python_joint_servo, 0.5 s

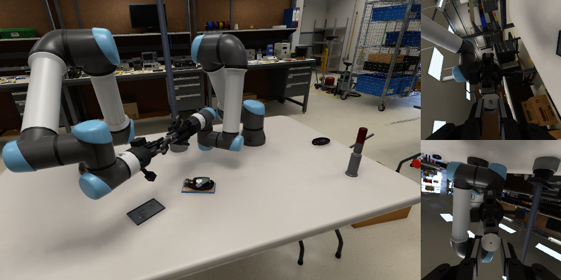R joints 1 25 98 33 44 -12, 397 -108 238, -71 71 0, -69 -69 -20, 26. L joints 45 34 134 259 90 -103, 358 -67 232, 71 -71 1, 17 16 -97, 18. Camera 1144 -149 581, -87 25 -43, 30 95 -4
right.servo_j([0.014, 0.437, 1.707, 0.573, 0.773, -0.202])
right.gripper.move(0.026)
left.servo_j([0.784, 0.598, 2.346, 4.515, 1.567, -1.800])
left.gripper.move(0.018)

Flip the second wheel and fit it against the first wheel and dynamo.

right.servo_j([0.000, 0.459, 1.664, 0.584, 0.815, -0.210])
right.gripper.move(0.016)
left.servo_j([0.792, 0.488, 2.499, 4.524, 1.636, -1.758])
left.gripper.move(0.015)
